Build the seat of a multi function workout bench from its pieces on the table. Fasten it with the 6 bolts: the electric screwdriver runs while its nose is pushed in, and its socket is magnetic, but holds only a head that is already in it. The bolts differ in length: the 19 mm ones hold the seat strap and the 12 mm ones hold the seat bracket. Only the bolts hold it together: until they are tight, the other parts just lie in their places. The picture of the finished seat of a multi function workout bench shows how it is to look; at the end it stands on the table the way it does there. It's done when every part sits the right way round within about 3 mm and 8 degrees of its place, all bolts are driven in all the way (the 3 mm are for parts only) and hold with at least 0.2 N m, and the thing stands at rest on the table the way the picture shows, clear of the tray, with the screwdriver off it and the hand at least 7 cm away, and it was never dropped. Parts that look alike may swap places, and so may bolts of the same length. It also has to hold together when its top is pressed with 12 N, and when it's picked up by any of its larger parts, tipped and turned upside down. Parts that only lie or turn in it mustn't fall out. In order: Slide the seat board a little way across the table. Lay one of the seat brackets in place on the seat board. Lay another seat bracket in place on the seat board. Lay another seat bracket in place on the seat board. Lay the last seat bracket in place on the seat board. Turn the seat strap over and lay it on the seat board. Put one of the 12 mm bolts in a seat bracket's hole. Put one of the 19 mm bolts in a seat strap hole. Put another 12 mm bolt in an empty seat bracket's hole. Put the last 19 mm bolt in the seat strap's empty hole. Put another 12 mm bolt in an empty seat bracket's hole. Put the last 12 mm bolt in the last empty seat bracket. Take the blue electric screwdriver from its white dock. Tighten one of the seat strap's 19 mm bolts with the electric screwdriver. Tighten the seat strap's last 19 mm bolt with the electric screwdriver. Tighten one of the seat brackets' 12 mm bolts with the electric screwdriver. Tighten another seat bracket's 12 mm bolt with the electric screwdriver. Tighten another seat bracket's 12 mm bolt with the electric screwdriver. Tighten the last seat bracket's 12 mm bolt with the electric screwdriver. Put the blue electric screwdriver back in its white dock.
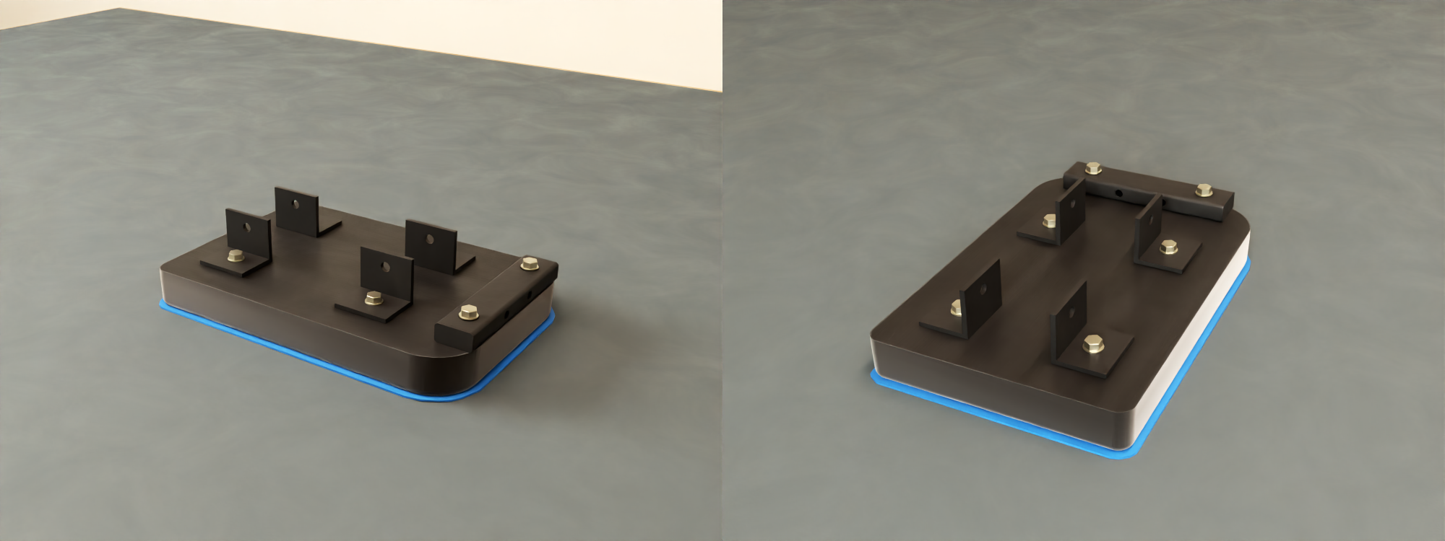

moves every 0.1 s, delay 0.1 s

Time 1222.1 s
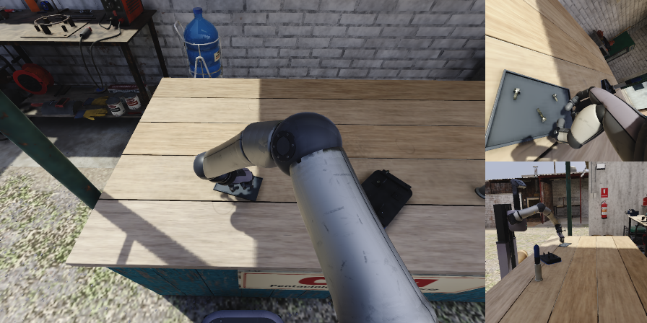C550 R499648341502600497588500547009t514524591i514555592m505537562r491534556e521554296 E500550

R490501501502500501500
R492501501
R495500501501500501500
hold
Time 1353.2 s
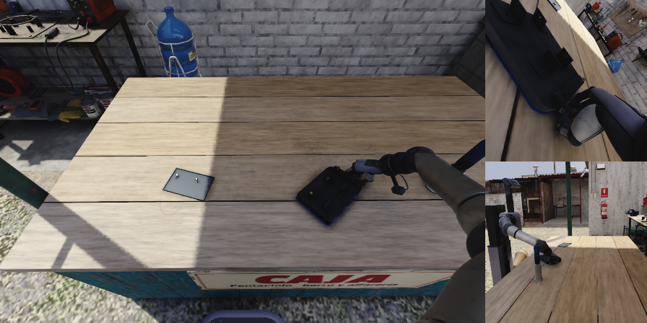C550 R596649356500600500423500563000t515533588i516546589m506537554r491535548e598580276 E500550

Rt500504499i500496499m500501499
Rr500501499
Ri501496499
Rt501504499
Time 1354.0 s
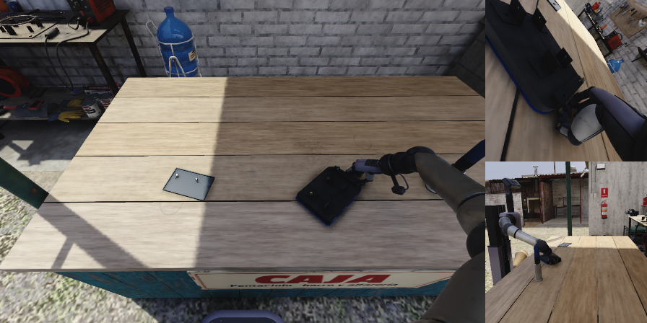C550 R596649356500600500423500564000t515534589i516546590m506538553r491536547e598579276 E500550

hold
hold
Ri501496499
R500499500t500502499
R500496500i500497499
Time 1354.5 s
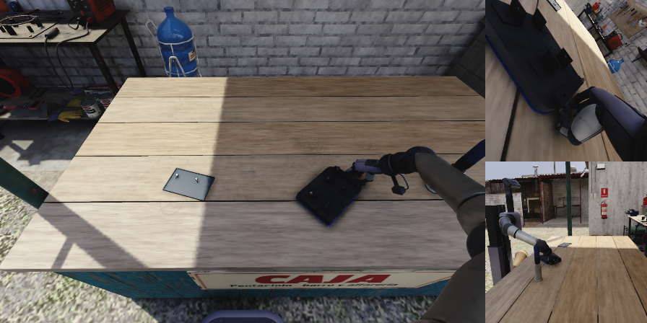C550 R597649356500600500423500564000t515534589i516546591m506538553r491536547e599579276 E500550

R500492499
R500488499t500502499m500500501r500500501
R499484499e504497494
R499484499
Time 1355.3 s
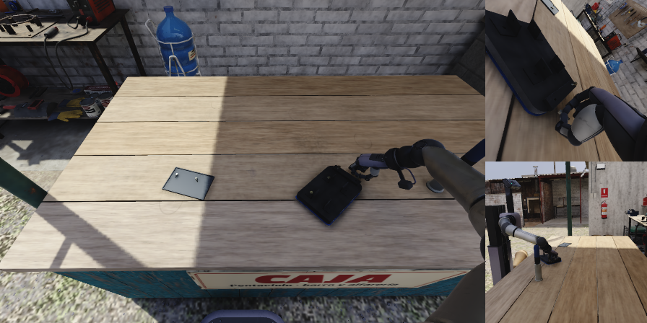C550 R597642355500600500423500564000t515534589i516545591m506538554r491535548e600577274 E500550

hold
hold
hold
hold
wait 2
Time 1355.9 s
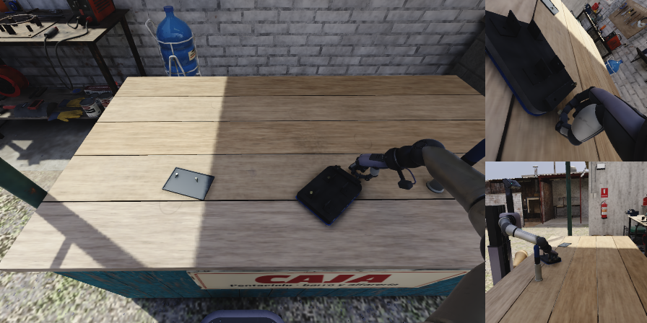C550 R597642355500600500423500564000t515534590i516546591m506538555r491535549e600577274 E500550

hold
hold
hold
hold
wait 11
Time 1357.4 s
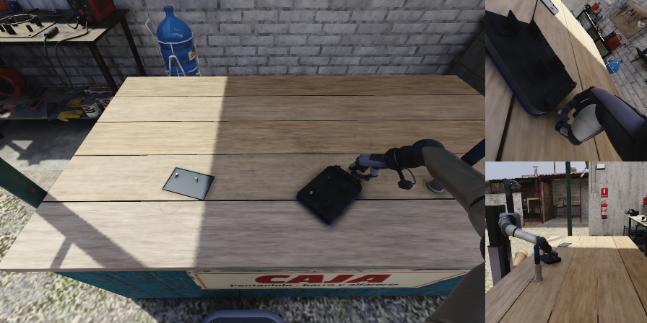C550 R597642355500600500423500564000t515534590i516546591m506538555r491535549e600577274 E500550

hold
hold
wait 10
Rt501502499
hold
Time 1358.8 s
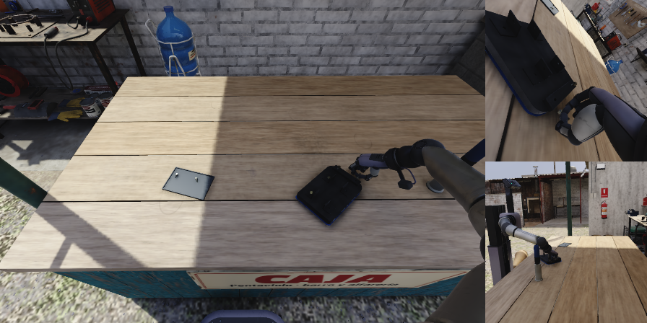C550 R597642355500600500423500564000t515534590i516545591m506538555r491535549e600577274 E500550

R499497499
R499487499t500502499
R499475498500498500500
R498459496500496500500
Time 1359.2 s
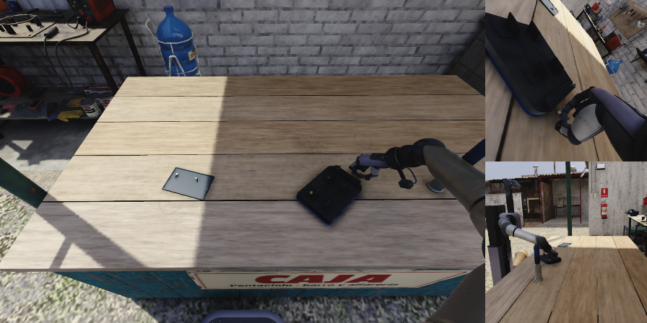C550 R596639355500600500422500563000t515534590i516545591m506538555r491535549e600575273 E500550

R498449493500492500500
R499448489500487500500
R499455485500482500500
R499467483500478500500
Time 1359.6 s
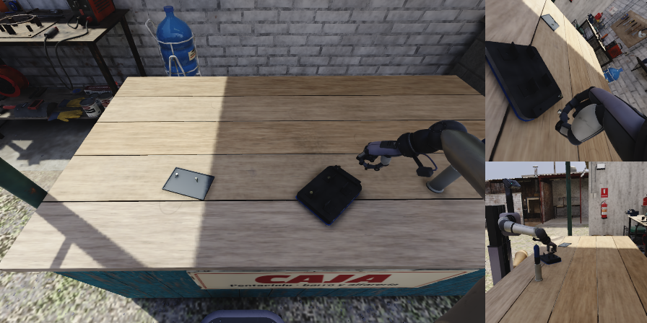C550 R596625353500600500417500555000t515534590i516545591m506538555r491535549e601571271 E500550

R498478482500477500500
R498486481500476500500
R497490481499476500500
R497494481499476500500
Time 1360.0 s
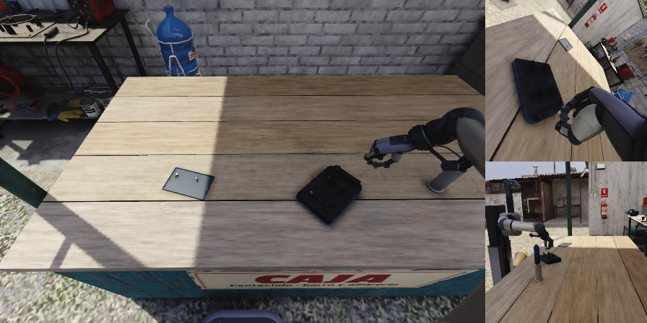C550 R596618346500600500404500529000t515534590i516545591m506538555r491535549e601568271 E500550

R497497482499476500500
R498499482500476500500
R498500482500476500500
R498501481500477500500
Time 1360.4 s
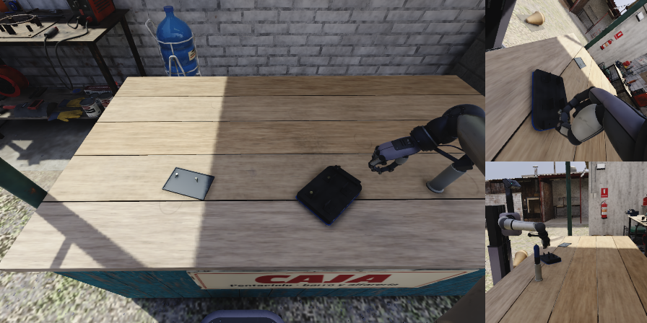C550 R595617341500600500400500505000t515534590i516545591m506538555r491535549e601568272 E500550

R497503481499477500500
R498507481499477500500i501497498
R498512481500476500500e501507500
R497521480500476500500
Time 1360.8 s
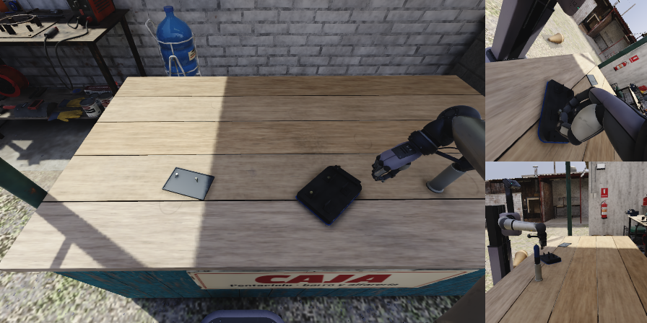C550 R595619334500600500403500475000t515534590i516545591m506538555r491535549e601569272 E500550

R497529480500477500500
R497537484500482500500
R498541488499487500500
R499537493500492500500
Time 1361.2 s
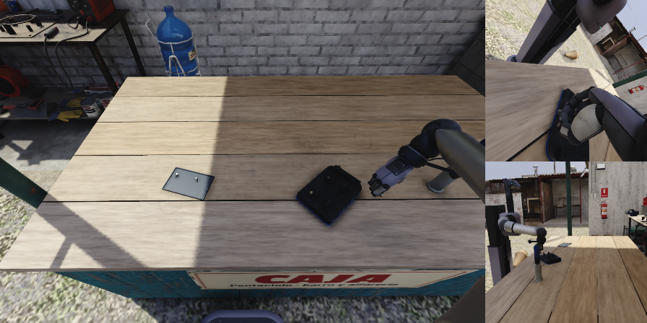C550 R594630329500600500411500454000t515534590i516545591m506538555r491535549e601572272 E500550

R500530496500495500500
R501521497
R501516498
R501511499500499500500
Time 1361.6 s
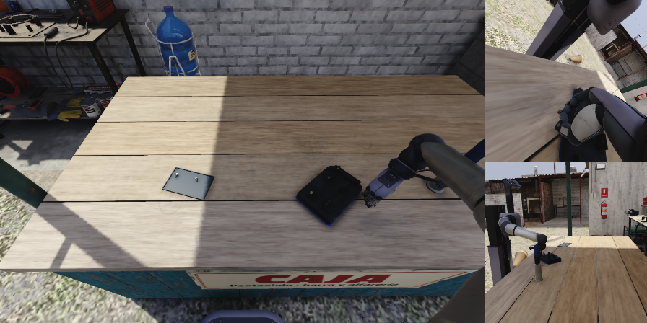C550 R595639328500600500413500450000t515534590i516545591m506538555r491535549e600575273 E500550

R500509499
R499507499
hold
R499502499
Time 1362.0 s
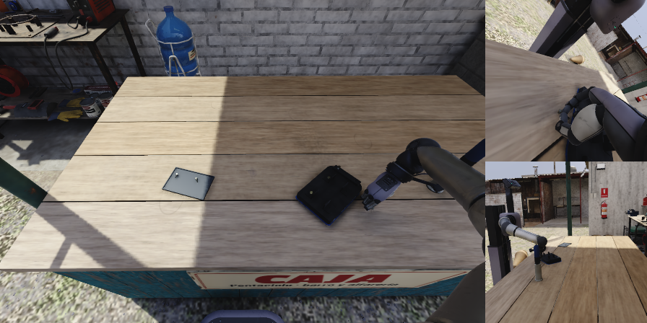C550 R595642328500600500414499450000t515534590i516545591m506538555r491535549e600576274 E500550

hold
R499500499
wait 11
R499502499
R499506499
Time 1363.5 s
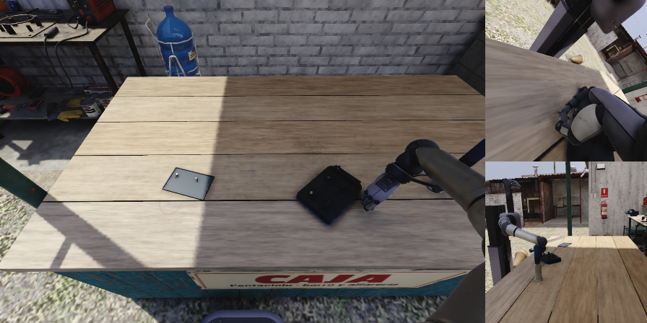C550 R595642327500600500414499450000t515534590i516545591m506538555r491535549e600576274 E500550

R499509499
R499511499
R499511500
R499510500
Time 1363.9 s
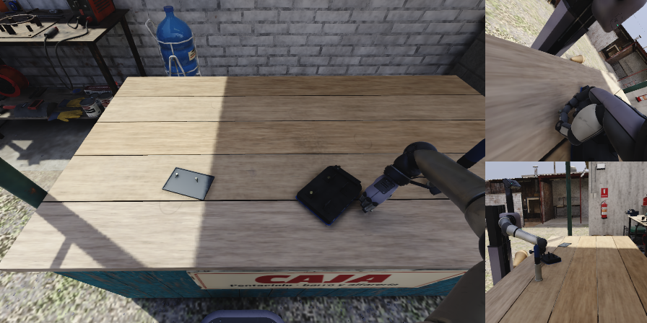C550 R595646327500600499414499450000t515534590i516545591m506538555r491535549e599577274 E500550

R500507500
hold
Rt501502500
R500501499
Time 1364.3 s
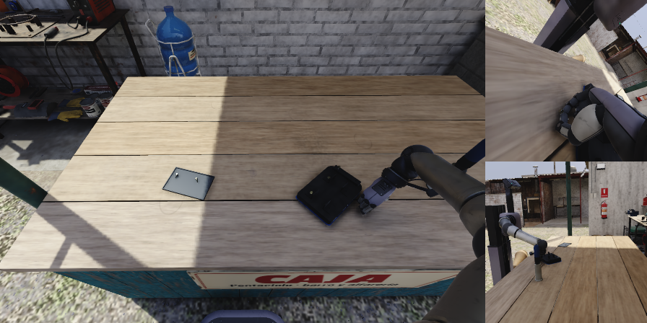C550 R595648328499600500414499450000t515534589i516545590m506538555r491535549e599578275 E500550

Ri500497499
hold
hold
hold
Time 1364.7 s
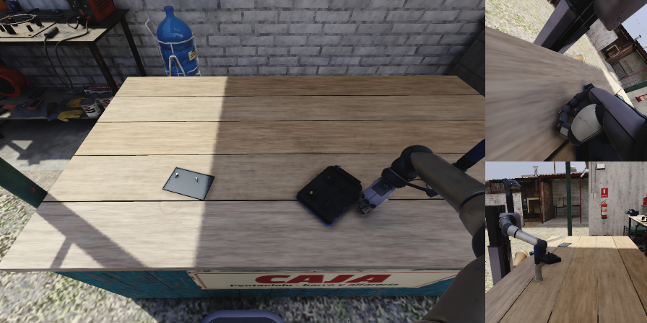C550 R595648328500600500414499450000t515534590i516545591m506538555r491535549e599578275 E500550

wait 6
Rt501501500i500498500
Rt500501500i500499500
Rt500499500i500501500
Rt500498500i500502500
Rt500498500i500502500
hold
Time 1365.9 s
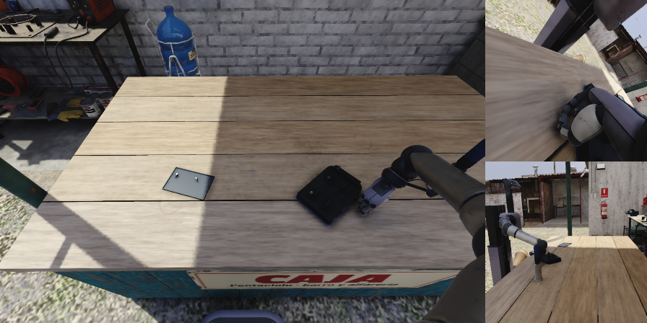C550 R595648327500600500414499450000t514533590i516546591m506538555r491535549e599578275 E500550

Rt500493500i499507500m500500501r500500501
Rt500491501i498509501m500499504r500499504
Rt500490501i498509501m500499505r500499504
Rt501492501i499507501m500500505r500499504
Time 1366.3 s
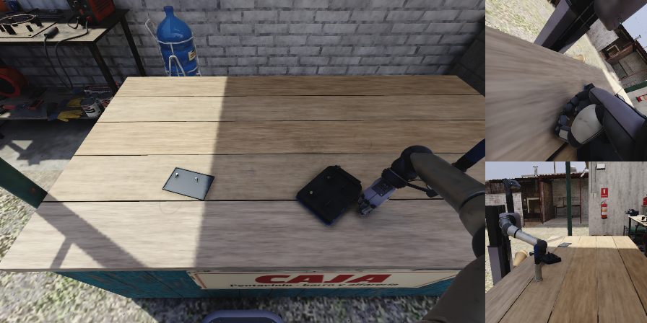C550 R595648327500600500414499450007t514526590i515553590m506537557r491535551e599578275 E500550

R500497500t500495501i499505501r500500503
R502491502t500499501i500501501m500500502
R504484503t500505499i501496499m500499500r501500500
R504479504t500507498i501493498m500500497r500500498
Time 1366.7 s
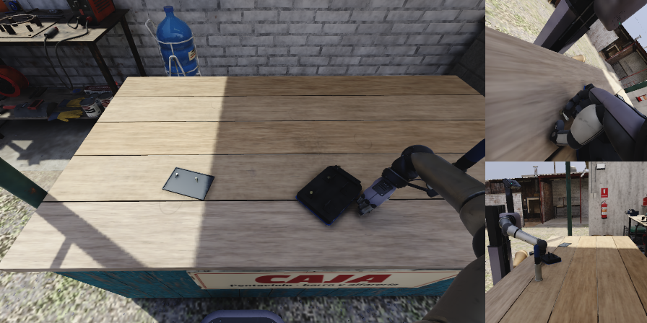C550 R595647328500600500414499450014t515521591i514558591m506537561r491534555e599577275 E500550

R503480503m500500497
Rm500500497r500500498
R500493500i500499500m500500497r500500498
Rt500497502i499503502m500500504r500500503
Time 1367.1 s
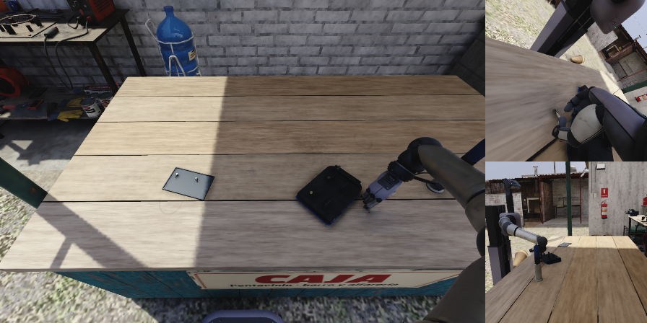C550 R597641329500600500414499450004t515527589i515551589m506537558r492534552e599576275 E500550

hold
R499499500
Rr500500501
hold
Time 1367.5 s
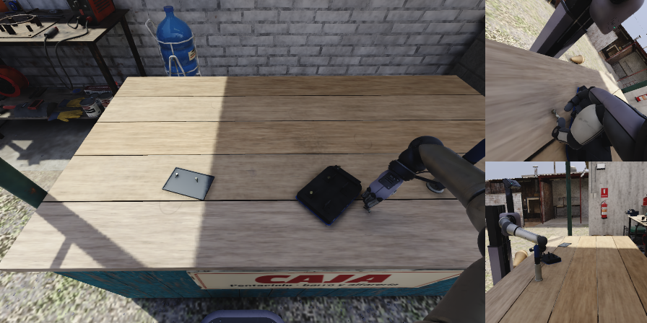C550 R597641329500600500414499450009t515524591i515555592m506537562r492534555e599575275 E500550

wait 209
R499499499500502500500
R499499498500511500500
R499499498500521499500
R500500497500532499500
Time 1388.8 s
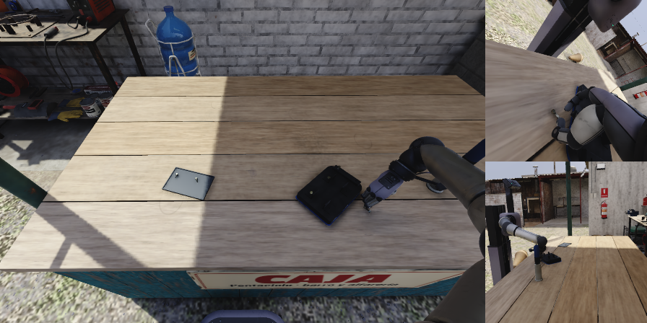C550 R596641329500600499411499455009t515524591i515555592m506537562r492534555e599575275 E500550

R500500497500538500500
R500500496500542500500
R499499497501544500500
R498499497501544500500
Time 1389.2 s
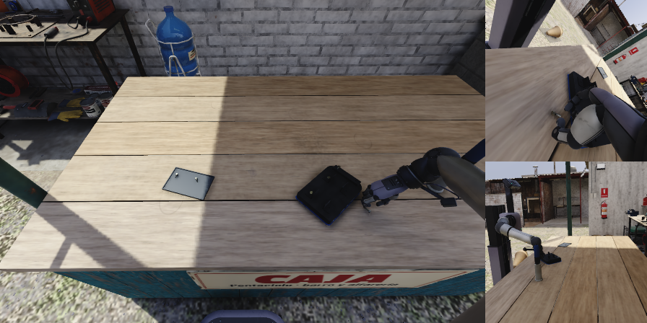C550 R597641328501600499400501502009t515524591i515555592m506537562r492534555e606575262 E500550

R498499497501544500500
R499499497500544501500
R500499497500544501500
R500500497500544501500
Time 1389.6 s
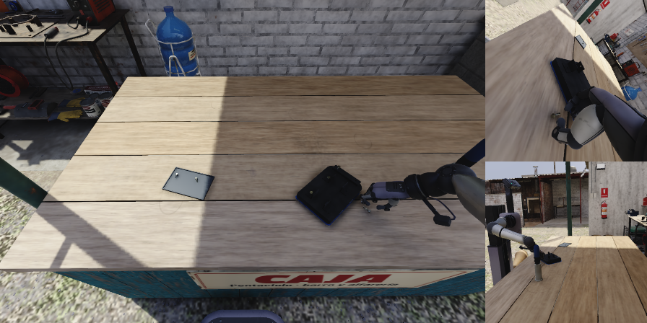C550 R597641327501600500410501544009t515524591i515555592m506537562r492534555e609575252 E500550

R500499498500543500500
R499499498500543500500
R499499498500544500500e500500472
R499500498500544500500
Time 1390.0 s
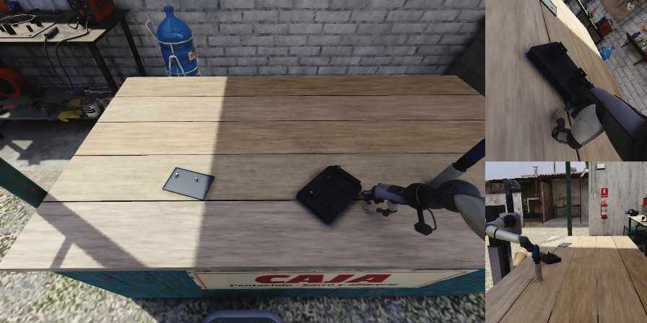C550 R597642326501600499448501585009t515524591i515555592m506537562r492534555e610577237 E500550

R499500498501544500500
R498500498501544500500
R498499499501544500500
R499499499501544500500
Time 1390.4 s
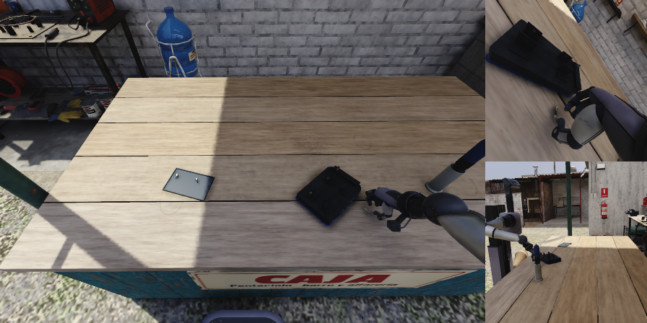C550 R597643325500600499494501600009t515524591i515555592m506537562r492534555e610577232 E500550

R500499500501544500500
R500499500501544500500
R499499500501544500500
R499499500501542499500
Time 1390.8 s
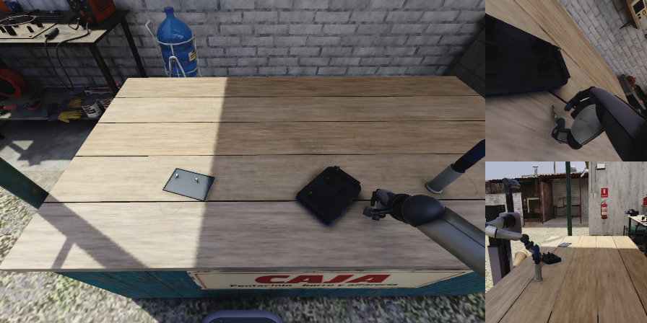C550 R597643325500600499542501591009t515524591i515555592m506537562r492534555e610577235 E500550

R499500500500538499500
R499500499500532499500
R499500499500525500500e499501519
R499500499500519500500
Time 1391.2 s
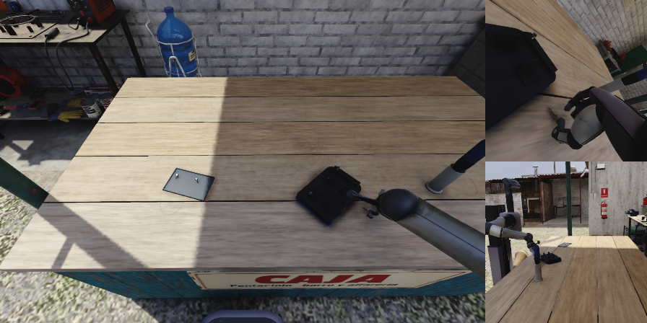C550 R597643325500600500574500568009t515524591i515555592m506537562r492534555e610576242 E500550

R499500499500514500500
R499499500500510500500
R499499499500508500500
R499500500500506500500
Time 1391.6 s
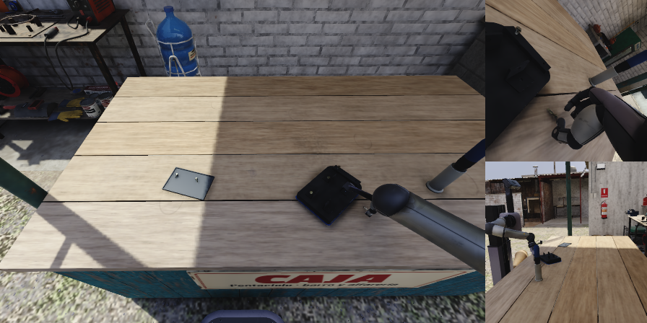C550 R597642324500600500582500557009t515524591i515555592m506537562r492534555e610576245 E500550

hold
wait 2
R499499499
hold
hold
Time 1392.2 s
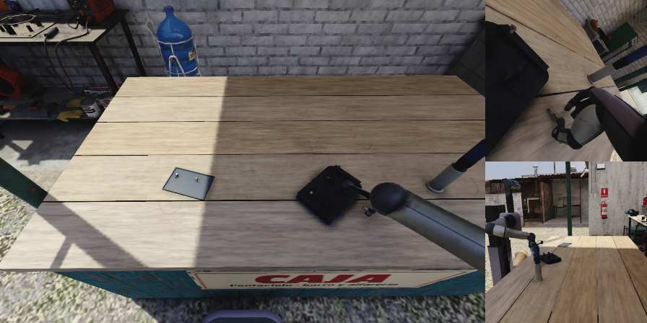C550 R597642324500600500584500554009t515524591i515555592m506537562r492534555e609576246 E500550

hold
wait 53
R499502501
R498508504500499500500
R497512506500497500500
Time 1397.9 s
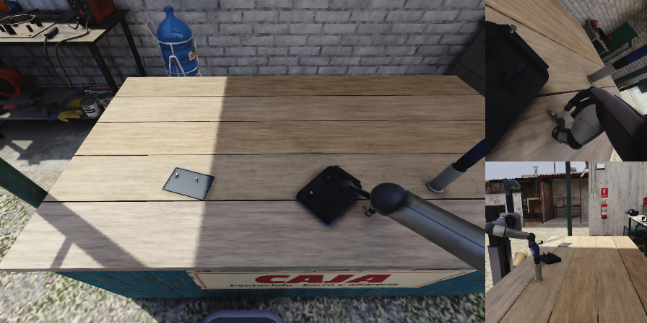C550 R597643325500600500584500554009t515524591i515555592m506537562r492534555e609576247 E500550

R497513506
R498511503
R499509501
R499507500
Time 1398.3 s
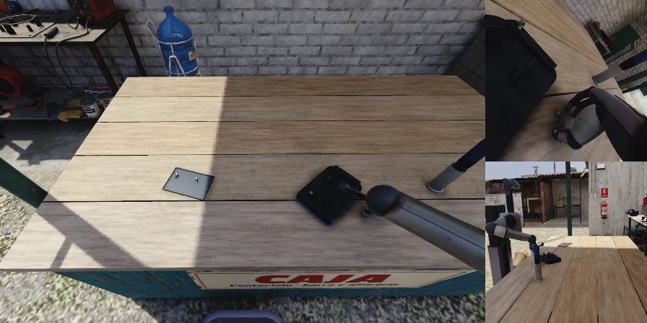C550 R597647326500600500583500556009t515524591i515555592m506537562r492534555e609576249 E500550

hold
R499502500
hold
hold
Rt500499500
Ri500501501
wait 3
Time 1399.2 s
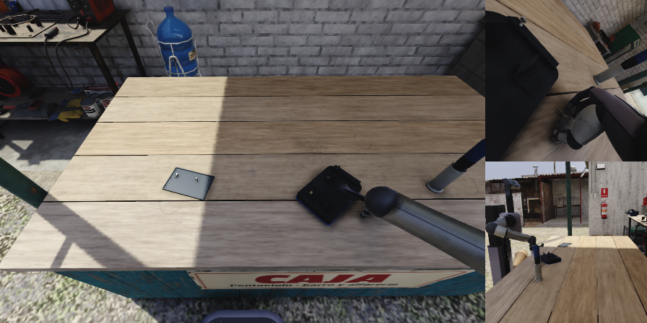C550 R597648326500600500583500556009t515524590i515554591m506537562r492534555e609576250 E500550

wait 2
Rt500501500i500500501
Rt500503499i500498499m500500499r500500499
Rt501506498i501495498m500500497r500500497
Rt501506498i501495498
Rm500500497
Rt500503499i500497500m500500497r500500498
Rt500502500r500500498
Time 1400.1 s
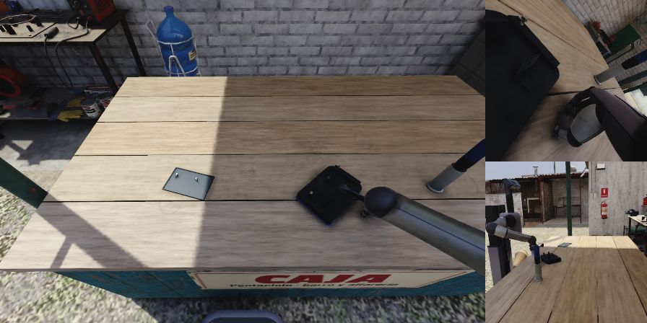C550 R597648326500600500583500556001t515530588i516550589m506537559r492534553e609576250 E500550

Rt500502500i500497500m500500497r500500498
Rt500503500i500497500r500500498
Ri500497500m500500498r500500498
Rt500503499i500497500m500500498r500501498
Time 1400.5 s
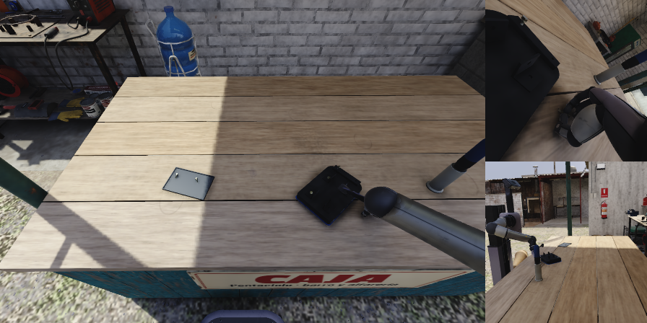C550 R597648326500600500583500556000t515533588i516547589m506537555r492534550e609576250 E500550

Rt500503499r500501498
Rt500504499i500497499m500501498
Rr500501499
Ri500496499
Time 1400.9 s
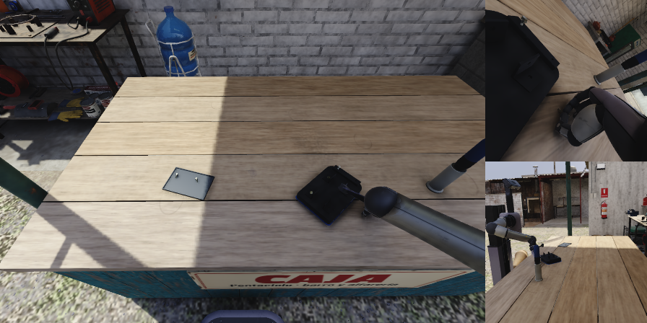C550 R597648326500600500583500556000t515534588i516546589m506537553r492535548e609576250 E500550

hold
hold
Rt500501500i500498500m500500501
Rm500500502r500500501
